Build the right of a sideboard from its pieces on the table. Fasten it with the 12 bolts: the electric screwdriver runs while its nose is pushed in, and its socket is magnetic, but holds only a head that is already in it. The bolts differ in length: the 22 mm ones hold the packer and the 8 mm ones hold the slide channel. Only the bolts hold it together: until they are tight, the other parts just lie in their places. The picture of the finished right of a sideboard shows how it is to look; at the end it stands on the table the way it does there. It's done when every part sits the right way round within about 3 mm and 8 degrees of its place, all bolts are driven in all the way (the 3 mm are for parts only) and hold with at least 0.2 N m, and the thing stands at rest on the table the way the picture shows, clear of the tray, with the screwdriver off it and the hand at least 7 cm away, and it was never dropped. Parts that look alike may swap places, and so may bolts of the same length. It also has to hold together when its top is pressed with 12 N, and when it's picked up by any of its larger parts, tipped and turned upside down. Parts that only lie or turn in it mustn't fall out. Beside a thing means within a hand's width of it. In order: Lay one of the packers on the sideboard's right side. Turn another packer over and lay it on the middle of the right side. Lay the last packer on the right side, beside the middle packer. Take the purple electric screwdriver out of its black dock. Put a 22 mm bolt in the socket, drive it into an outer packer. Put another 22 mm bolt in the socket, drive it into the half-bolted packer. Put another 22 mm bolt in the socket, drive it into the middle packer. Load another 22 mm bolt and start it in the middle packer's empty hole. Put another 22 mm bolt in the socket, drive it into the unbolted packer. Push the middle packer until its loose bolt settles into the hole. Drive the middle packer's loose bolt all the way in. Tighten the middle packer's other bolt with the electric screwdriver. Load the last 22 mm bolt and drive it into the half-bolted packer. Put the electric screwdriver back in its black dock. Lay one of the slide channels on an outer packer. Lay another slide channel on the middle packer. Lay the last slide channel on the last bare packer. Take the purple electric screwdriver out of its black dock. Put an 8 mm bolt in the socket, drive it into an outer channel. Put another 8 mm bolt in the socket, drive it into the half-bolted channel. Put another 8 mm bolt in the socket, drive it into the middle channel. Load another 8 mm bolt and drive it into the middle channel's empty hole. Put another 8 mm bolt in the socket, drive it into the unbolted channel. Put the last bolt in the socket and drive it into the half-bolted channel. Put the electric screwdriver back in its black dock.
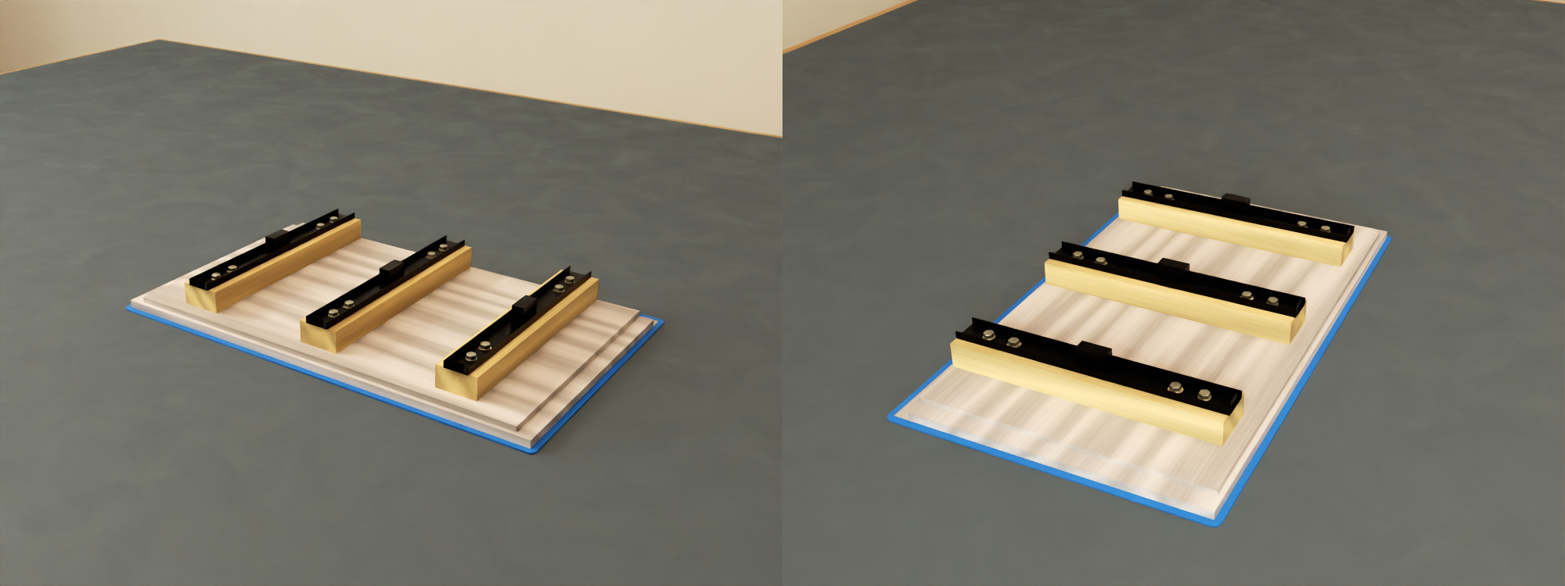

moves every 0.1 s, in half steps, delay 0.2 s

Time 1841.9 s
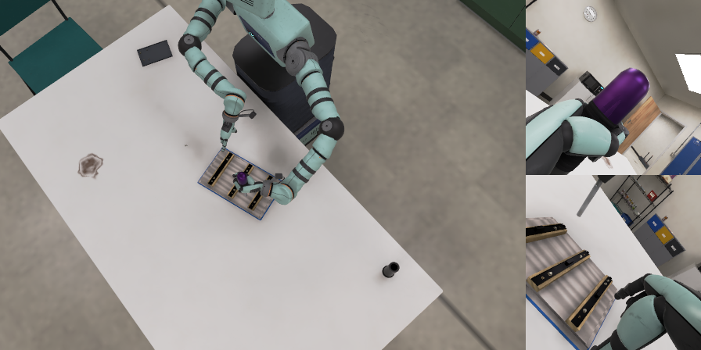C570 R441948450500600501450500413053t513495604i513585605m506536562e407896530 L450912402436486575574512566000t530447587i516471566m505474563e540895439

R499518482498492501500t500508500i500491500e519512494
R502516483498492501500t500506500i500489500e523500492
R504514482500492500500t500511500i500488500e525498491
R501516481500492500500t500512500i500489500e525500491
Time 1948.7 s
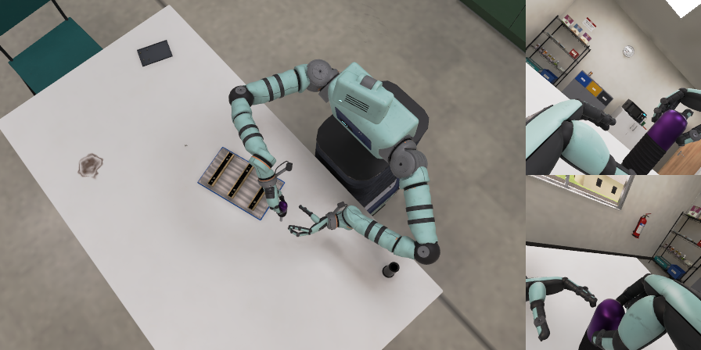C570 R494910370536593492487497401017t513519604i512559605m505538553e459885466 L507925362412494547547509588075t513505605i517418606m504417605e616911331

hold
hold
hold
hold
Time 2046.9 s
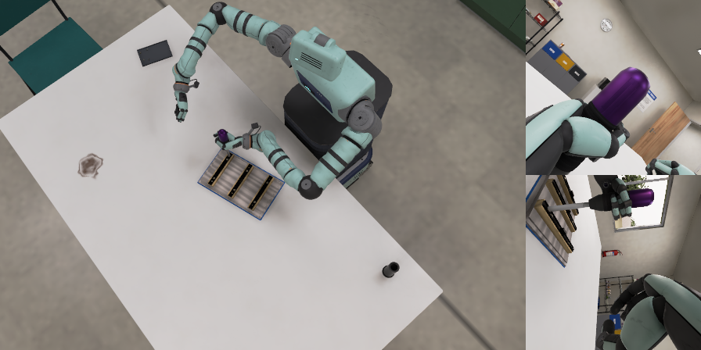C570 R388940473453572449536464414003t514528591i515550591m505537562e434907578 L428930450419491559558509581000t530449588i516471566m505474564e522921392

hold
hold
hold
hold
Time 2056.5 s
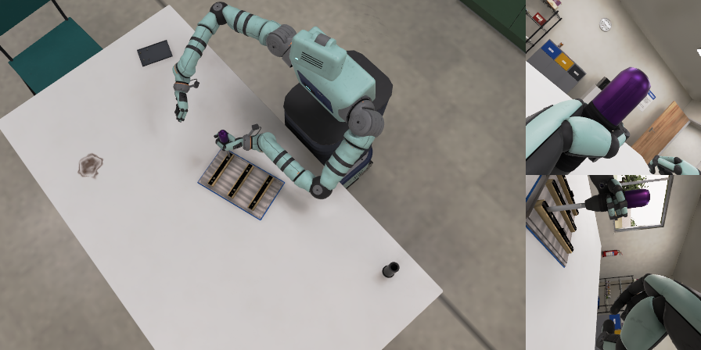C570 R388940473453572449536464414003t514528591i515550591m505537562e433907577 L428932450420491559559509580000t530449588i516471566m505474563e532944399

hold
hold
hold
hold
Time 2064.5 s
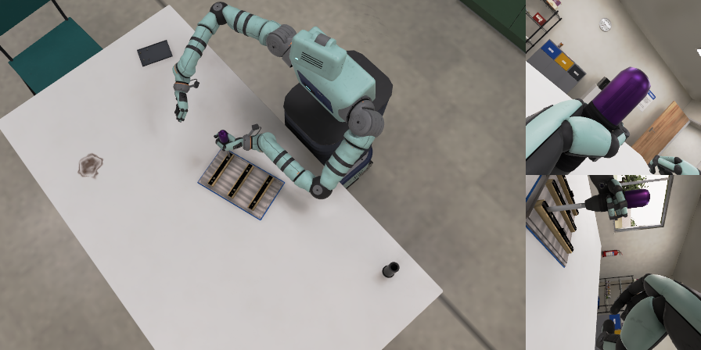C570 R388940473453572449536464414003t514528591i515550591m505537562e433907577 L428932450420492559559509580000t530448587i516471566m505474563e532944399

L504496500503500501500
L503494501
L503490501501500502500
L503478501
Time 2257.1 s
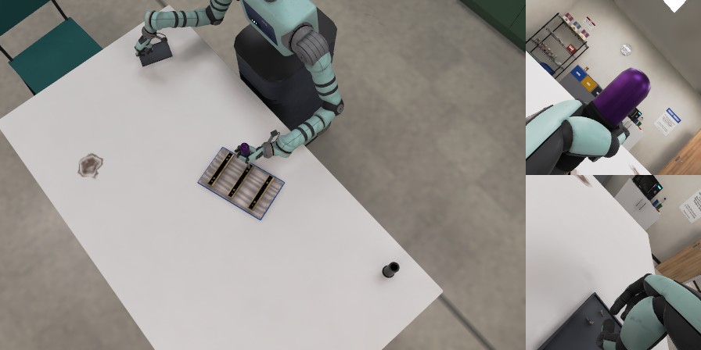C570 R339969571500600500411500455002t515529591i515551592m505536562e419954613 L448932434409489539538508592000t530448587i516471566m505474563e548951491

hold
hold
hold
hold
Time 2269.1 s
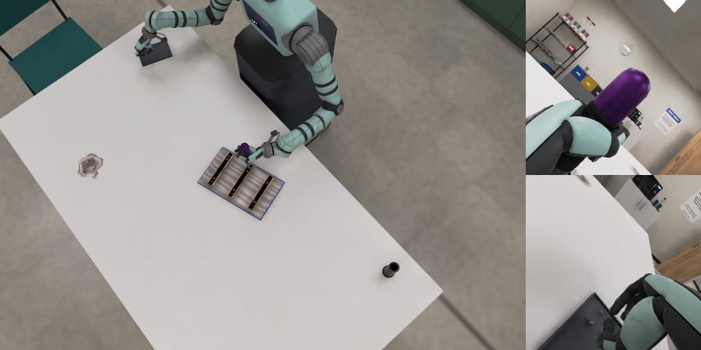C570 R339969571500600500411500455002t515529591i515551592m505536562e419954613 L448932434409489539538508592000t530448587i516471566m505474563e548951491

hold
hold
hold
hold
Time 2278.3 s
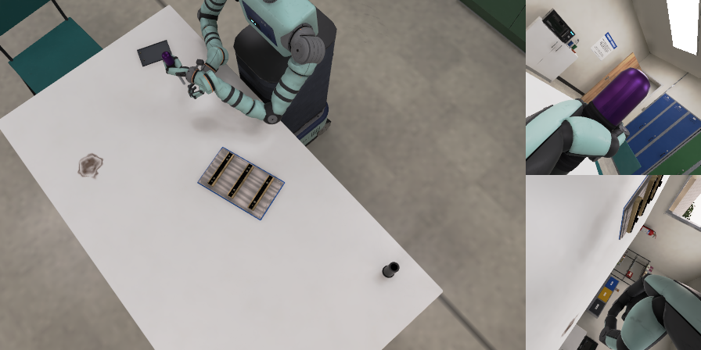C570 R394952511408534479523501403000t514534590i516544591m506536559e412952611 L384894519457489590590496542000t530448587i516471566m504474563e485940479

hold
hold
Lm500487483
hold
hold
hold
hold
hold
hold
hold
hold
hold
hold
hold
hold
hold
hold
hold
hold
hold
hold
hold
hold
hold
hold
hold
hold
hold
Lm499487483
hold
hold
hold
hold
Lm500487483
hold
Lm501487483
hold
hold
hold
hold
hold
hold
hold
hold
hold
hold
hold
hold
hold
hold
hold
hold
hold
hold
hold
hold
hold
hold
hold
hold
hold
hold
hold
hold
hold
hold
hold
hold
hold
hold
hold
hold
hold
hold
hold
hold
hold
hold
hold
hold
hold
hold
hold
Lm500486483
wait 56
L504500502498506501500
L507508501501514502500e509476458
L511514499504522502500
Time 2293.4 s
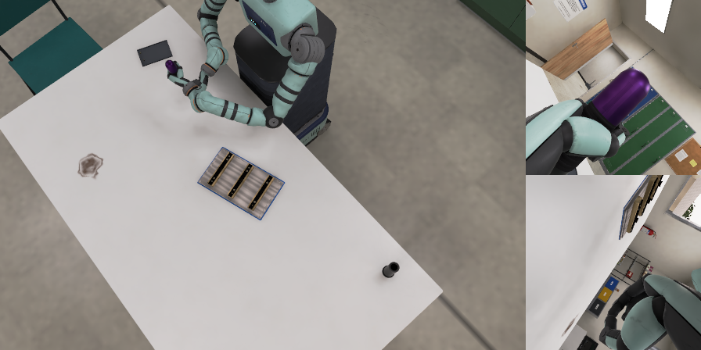C570 R394952511408534479523501403000t514534590i516544591m506536559e412952611 L390904518499479598600500501000t530448587i516472566m505474563e486937474

L506508503497502499500
R503496501 L504502502
hold
hold
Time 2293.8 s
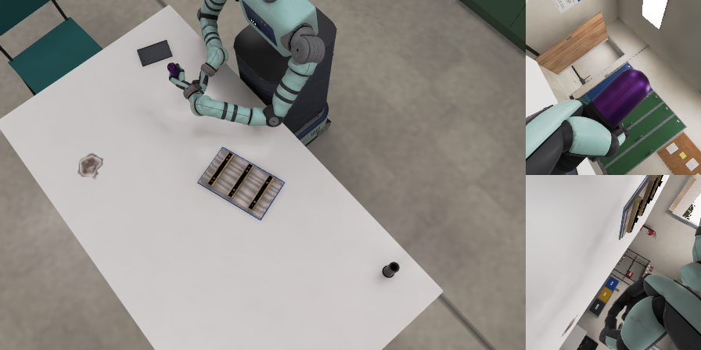C570 R394952511408534479523501403000t514534590i516544591m506536559e412952611 L391907518501479598600500499000t530448587i516472566m505474563e486938475

hold
L501496502498500501500
hold
L504496502
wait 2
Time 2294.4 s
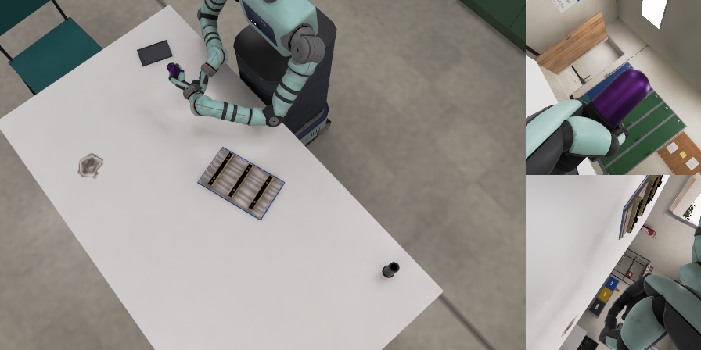C570 R394952510408534479523501403000t514534590i516544591m506536559e412952611 L390907518501479598600500499000t530448587i516472566m505474563e486938475

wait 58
L503496501
L505498497
L505500497
hold
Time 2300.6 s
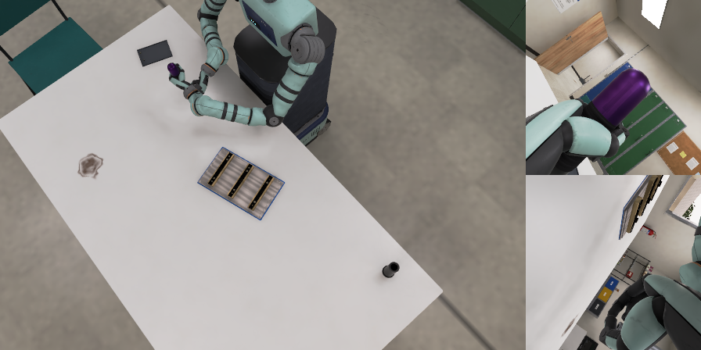C570 R394952510408534479523501403000t514534590i516544591m506536559e412952611 L391908518501479598600500499000t530448587i516472566m505474563e487938475

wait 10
Lm499487484
hold
hold
hold
hold
Lm500487484
hold
Lm501487483
hold
hold
hold
Li502492476
hold
hold
Li501492476
hold
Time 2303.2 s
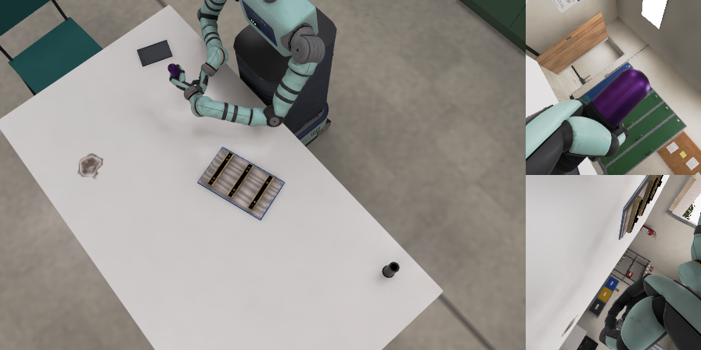C570 R394952510408534479523501403000t514534590i516544591m506536559e412952611 L391908518501479598600500499000t530448587i517472565m505474563e487938475

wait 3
L502498503
L503502505
L505502504i500492476
L504500502
hold
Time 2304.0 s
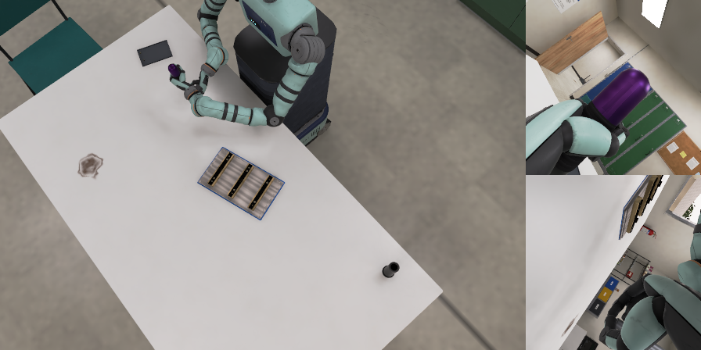C570 R394952510408534479523501403000t514534590i516544591m506536559e412952611 L391909518501479598600500499000t530448587i516472565m505474563e487939475

hold
hold
hold
hold
hold
hold
Li501492476
hold
hold
hold
Lm500486484
hold
hold
hold
hold
hold
hold
hold
hold
hold
hold
hold
hold
Lm500487483
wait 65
Ri500499500
Rt500499500i500501500
Rt500498500i500502500
Rt500497500i500503500
Rt500496500i499504500
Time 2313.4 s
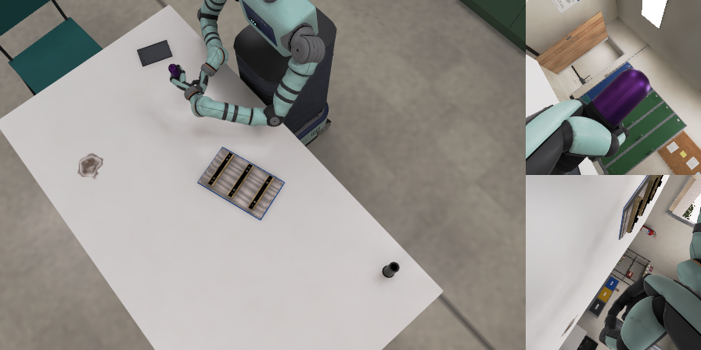C570 R394952510408534479523501403000t514533590i516545591m506536559e412952611 L391909518501479598600500499000t530448587i516472565m505474563e487939475

Ri499504500
Rm500500502
hold
hold
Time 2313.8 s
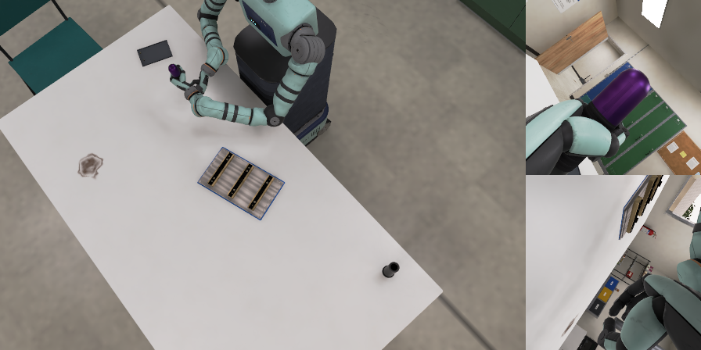C570 R394952510408534479523501403000t514530590i515549591m506536559e412952611 L391909518501479598600500499000t530448587i516472565m505474563e487939475

Rm500500502
L503492501
L503486501
L502482499
L500482500
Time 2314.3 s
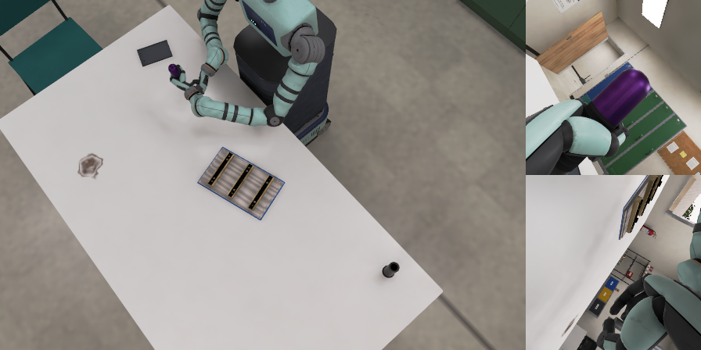C570 R394952510408534479523501403002t514529590i515550592m506536562e412952611 L391909518501479598600500499000t530448587i516472565m505474563e487938475

L500482500
L503484501
hold
hold
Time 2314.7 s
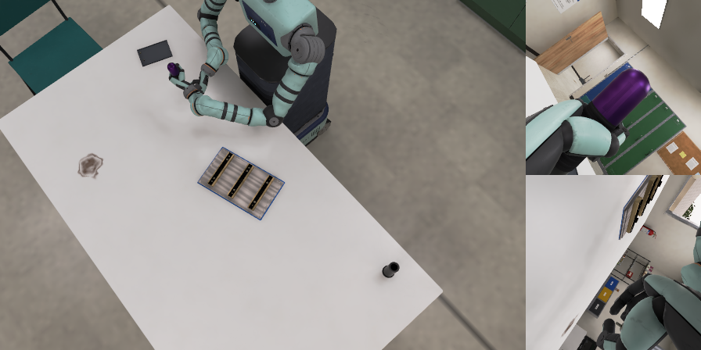C570 R394952510408534479523501403002t514529590i515550592m506536562e412952611 L391906518501479598600500498000t530448587i516472565m505474563e486937474

hold
hold
hold
hold
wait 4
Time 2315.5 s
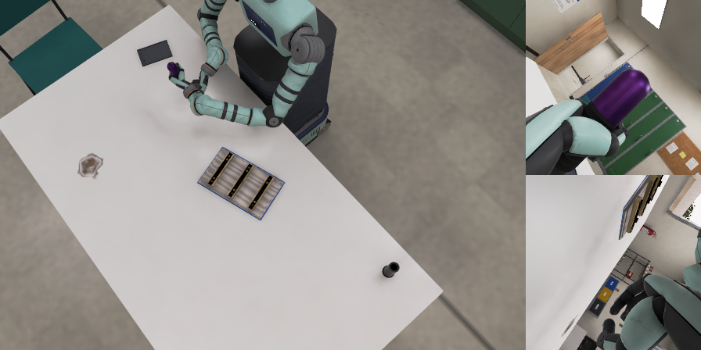C570 R394952510408534479523501403002t514529590i515550592m506536562e412952611 L391905518501479598600500499000t530448587i516472565m505474563e486937474

hold
hold
hold
hold
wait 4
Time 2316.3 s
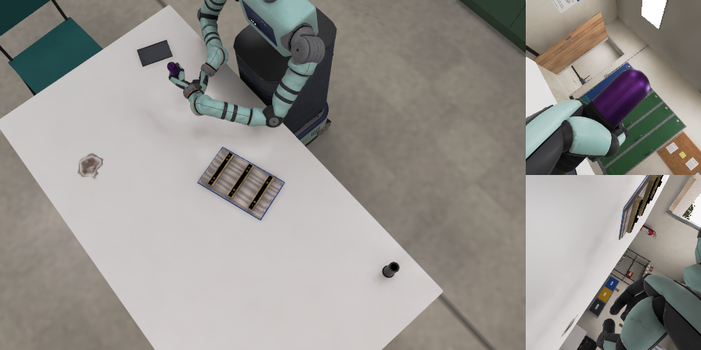C570 R394952510408534479523501403002t514529590i515550592m506536562e412952611 L391905518501479598600500499000t530448587i516472565m505474563e486937474

hold
hold
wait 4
Lm501487483
hold
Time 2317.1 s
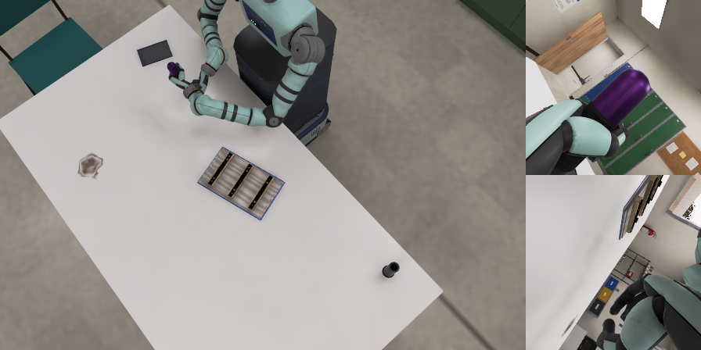C570 R394952510408534479523501403002t514529590i515550592m506536562e412952611 L391905518501479598600500499000t530448587i516472565m505474563e486937474

hold
hold
hold
hold
Lm500487483
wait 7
Lm500487483
hold
hold
hold
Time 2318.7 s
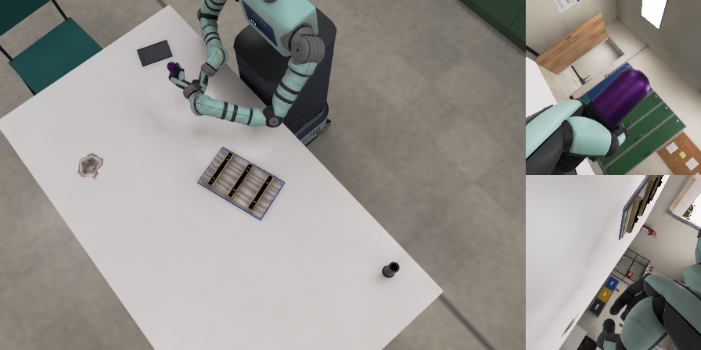C570 R394952510408534479523501403002t514529590i515550592m506536562e412952611 L391905518501479598600500499000t530448587i516472565m505474563e486937474

hold
hold
hold
hold
Lm499487483
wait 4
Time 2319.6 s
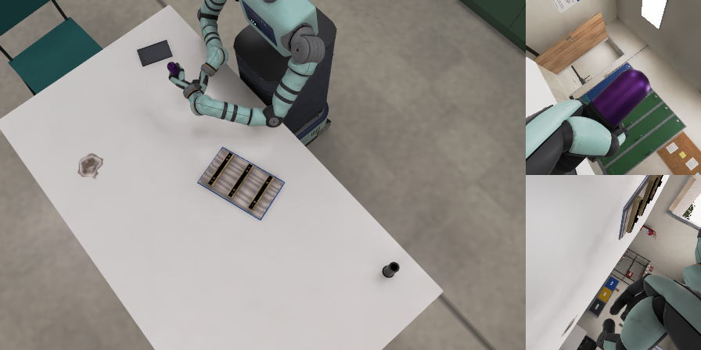C570 R394952510408534479523501403002t514529590i515550592m506536562e412952611 L391905518501479598600500499000t530448587i516472565m504474563e486937474

Lm500487484
hold
Lm501487484
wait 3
R504498502 L503494501
R514496504 L502486499
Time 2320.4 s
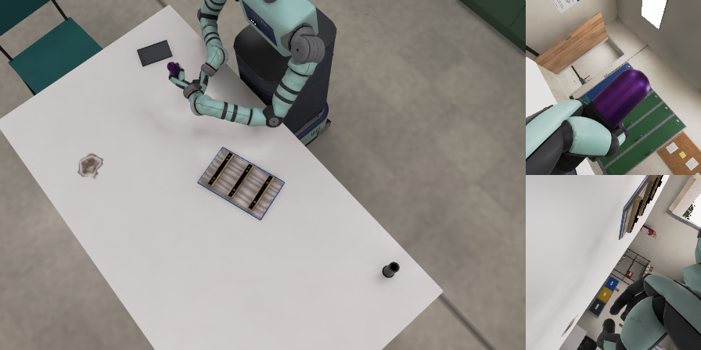C570 R394952510408534479523501403002t514529590i515550592m506536562e412952611 L391905518501479598600500499000t530448587i516472565m505474563e486937474

R526494506t500499500i500501500e505504497 L503478494498498501500t497489493
R531490515499500498500 L516484463498490501500
R527486528499504494500 L531496429497478502500
R502482552498508488500 L542504412496472500500t498489493
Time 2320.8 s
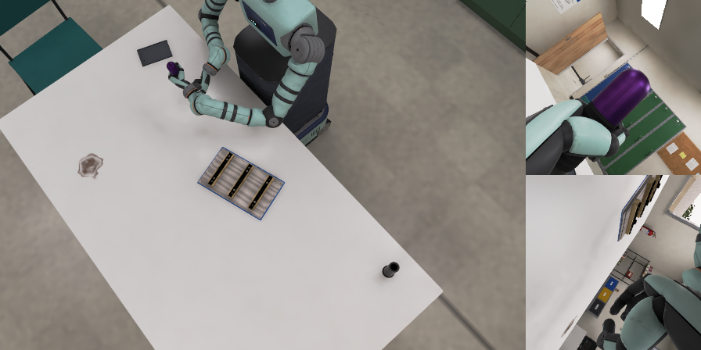C570 R397952511408534479523501403002t514529590i515550592m506536562e413952611 L391903517501479598600500499000t530448587i516472565m505474563e486936473

R471478574495512480500 L544508406496472500500
R453478584495516475500 L541510406496470500500
R445480582496516477500e493480564 L536512406496470500500
R439482567496514477500 L537514403497470502500
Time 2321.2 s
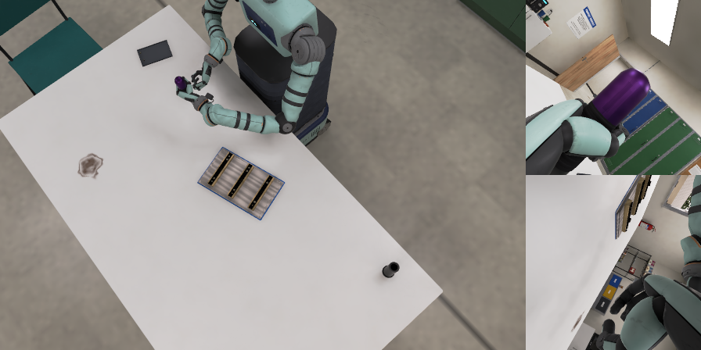C570 R397949522411543482518497402003t514528590i515551592m506536562e416953620 L398905498482481597598500519000t530448587i516472565m505474563e500938466

R433482552496514477500 L539514402497470502500
R427482537495514480500 L541512406496470500500
R421482526496514481500 L542510407496470500500i500492476m500487483
R414482519497514483500 L539510407496468500500
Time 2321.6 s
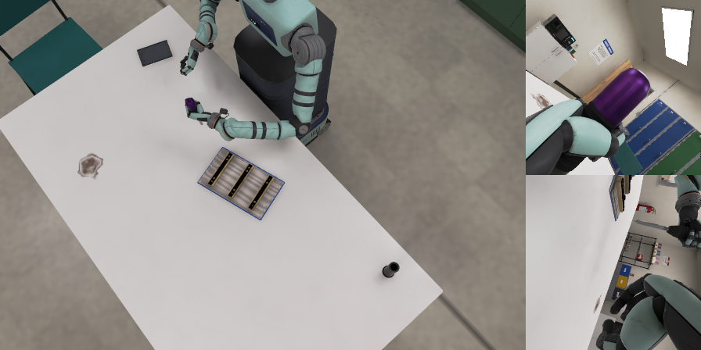C570 R384946537420558490506491401003t514528590i515551592m506536562e413948632 L406909476460484590591502541000t530448587i516472565m505474563e514940464

R410484512497512483500e449466499 L535510404496468500500
R407486507497510483500 L535508404496470500500
R404484506496510484500 L537508403496470500500
R404484506496510484500 L541510401497468502500t499489493i501492476
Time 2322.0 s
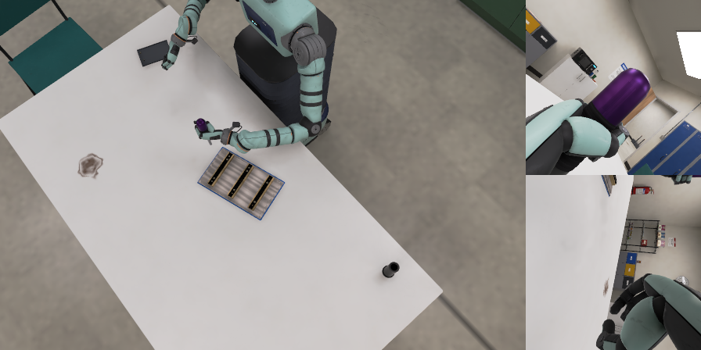C570 R362943542429571496494489401003t514528590i515551592m506536562e401939633 L415912451437486577577503564000t530448587i516472565m505474563e526940464

R408482504497510483500 L542512400497468502500
R426486503498510488500 L540512404496468500500
R446490503498506492500 L539510407496468500500
R471492502498502497500 L539512411496470500500
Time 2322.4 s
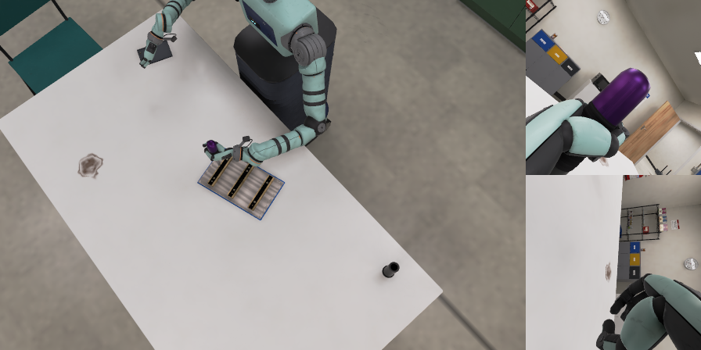C570 R342940542439579499485487402003t514528590i515551592m506536562e391931630 L423915428421487560560506580000t530448587i516472565m505474563e529941466

R492496502499502498500 L536516418497472499500
L525526442497480499500
L511534471497488499500
L504532491
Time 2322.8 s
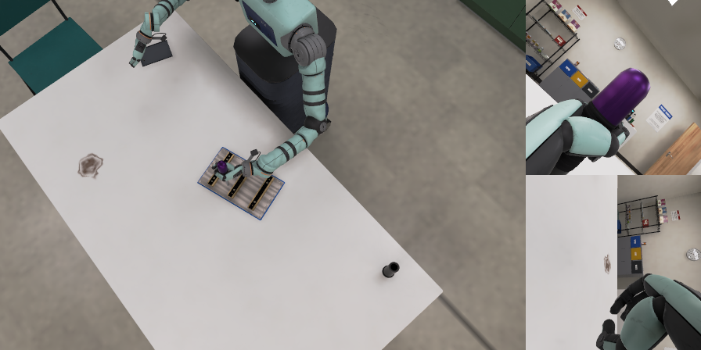C570 R336940542442581500482487402003t514528590i515551592m506536562e389930629 L431919408410488543542509590000t530448587i516472565m505474563e528942467

L503524501t498489493
L502510503
hold
L501496502501500497500
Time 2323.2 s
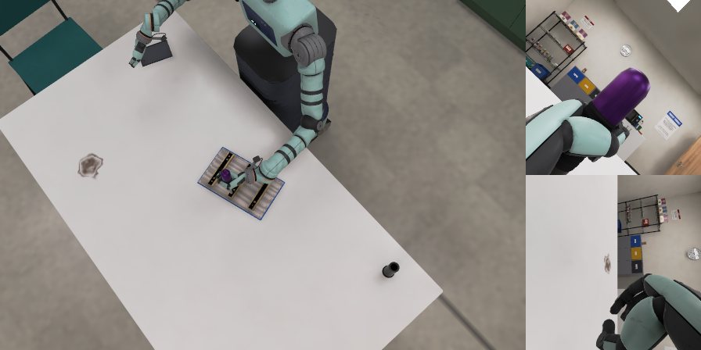C570 R336940542441581500482487402003t514528590i515551592m506536562e390930629 L432926406409488540539509592000t530448587i516472565m505474563e525944470

hold
hold
hold
hold
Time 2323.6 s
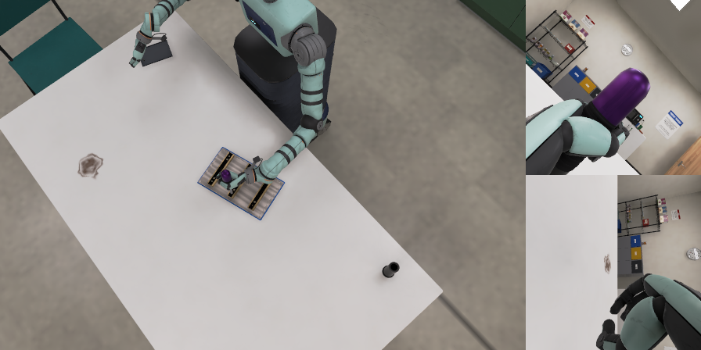C570 R336940542441581500482487402003t514528590i515551592m506536562e390930629 L432927406409489540539508592000t530448587i516472565m505474563e526944469

hold
Li501492476
hold
hold
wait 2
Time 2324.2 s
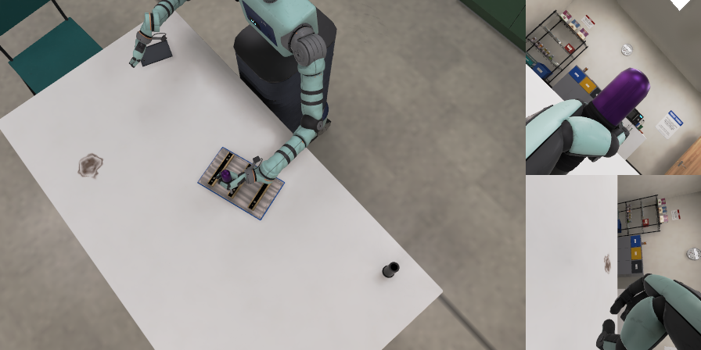C570 R336940542441581500482487402003t514528590i515551592m506536562e390930629 L432927406409489540539508592000t530448587i516472565m505474563e526944469

hold
hold
hold
hold
hold
hold
hold
hold
Lm500486484
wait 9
Lt497489493
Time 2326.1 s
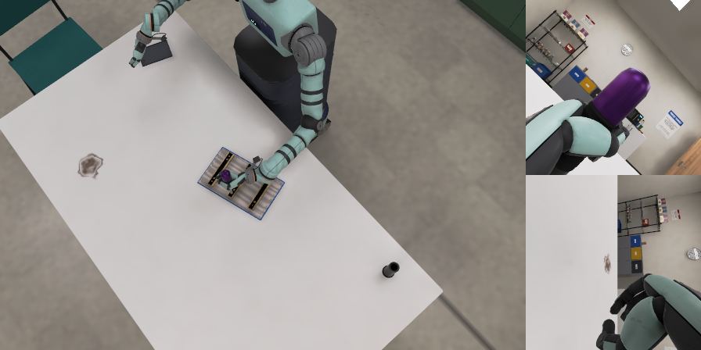C570 R336940542441581500482487402003t514528590i515551592m506536562e390930629 L432927406409489540539508592000t530448587i516472565m505474563e526944469

hold
hold
Lt498489493
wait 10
Lm500487483
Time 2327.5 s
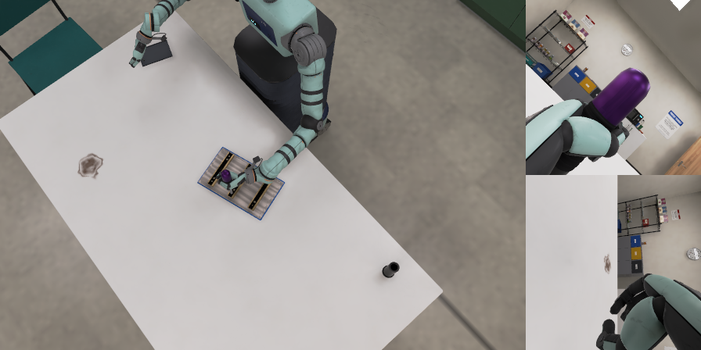C570 R336940542441581500482487402003t514528590i515551592m506536562e390930629 L432927406409489540539508592000t530448587i516472565m505474563e526944469

hold
hold
hold
Lt499489493
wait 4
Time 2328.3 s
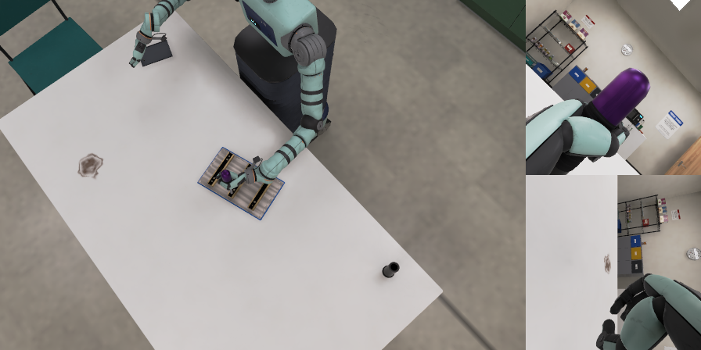C570 R336940542441581500482487402003t514528590i515551592m506536562e390930629 L432927406409489540539508592000t530448587i516472565m504474563e526944469

hold
hold
Lt498489493
hold
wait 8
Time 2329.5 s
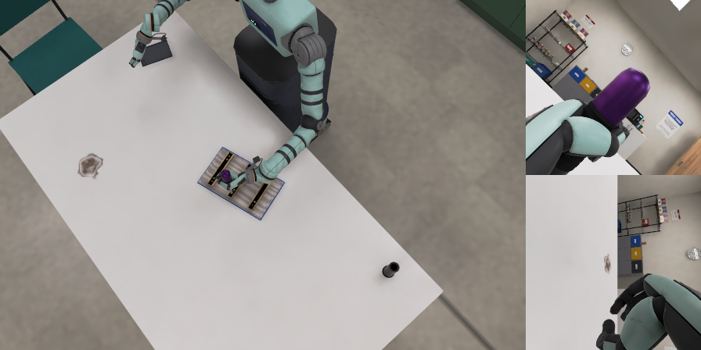C570 R336940542441581500482487402003t514528590i515551592m506536562e390930629 L432927406409489540539508592000t530448587i516472565m504474563e526944469

hold
hold
Lm501486484
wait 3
Lt497489493
hold
hold
Lm500487483
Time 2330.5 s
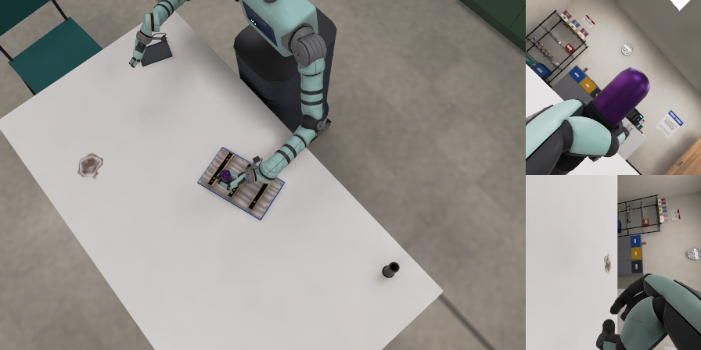C570 R336940542441581500482487402003t514528590i515551592m506536562e390930629 L432927406409489540539508592000t530448587i516472565m505474563e526944469

Lt498489493
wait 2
L500496504
L498498505m499486484
L500500504
L500500504
L502502503
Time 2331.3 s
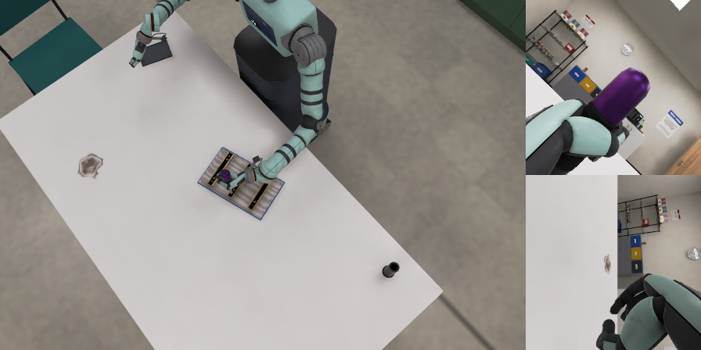C570 R336940542441581500482487402003t514528590i515551592m506536562e390930629 L431927406409489540539508592000t530448587i516472565m504474563e525944470

L502504503
L502502503
L502500503
Lm501487483
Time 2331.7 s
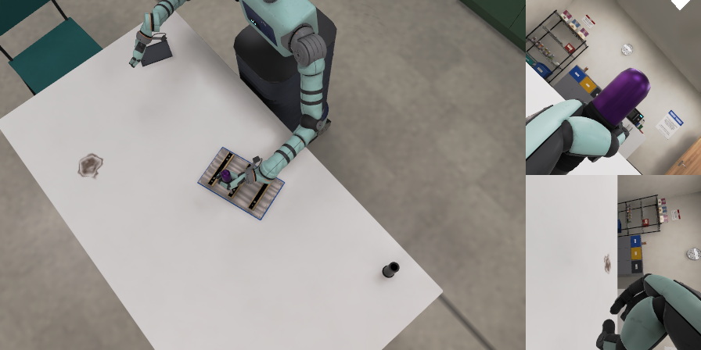C570 R336940542441581500482487402003t514528590i515551592m506536562e390930629 L432929406409489540539508592000t530448587i516472565m504474563e525945471

L499498503
hold
L501496502
hold
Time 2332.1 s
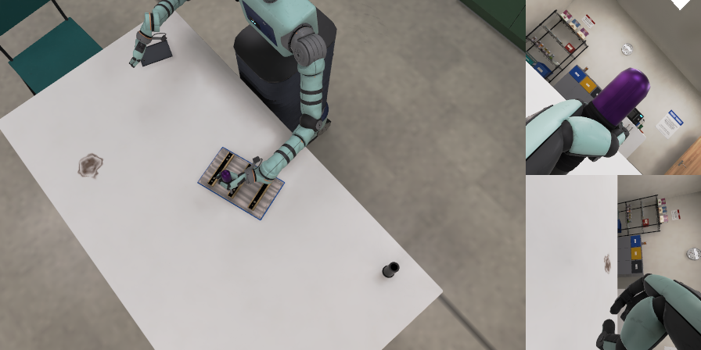C570 R336940542441581500482487402003t514528590i515551592m506536562e390930629 L431930406409489540539508592000t530448587i516472565m505474563e525945471

hold
hold
Lt499489493
hold
